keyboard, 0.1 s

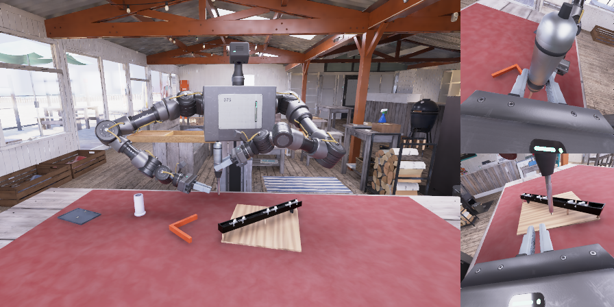R -98 416 1032, 95 26 -19, -20 0 -98, 11. L -51 296 984, -88 48 -2, -2 0 100, 35. Base. Camera 527, 0 24 97, 100 0 0

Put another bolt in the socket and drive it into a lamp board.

R> d16 f7 s9 i1 j3 L> d14 f2 s16 x35
